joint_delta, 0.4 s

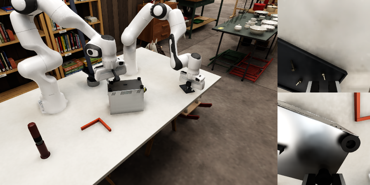R joints 5 -17 41 152 17 42 47, 356 -76 217, 0 0 -100, -26 -97 0, 24. L joints -38 39 25 118 -39 31 -73, 626 471 24, 0 5 -100, 100 1 0, 14. Camera 1175 -676 847, -57 58 -58, 72 70 0

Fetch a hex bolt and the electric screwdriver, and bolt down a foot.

R500500500500500500500497 L502503498498498498501499
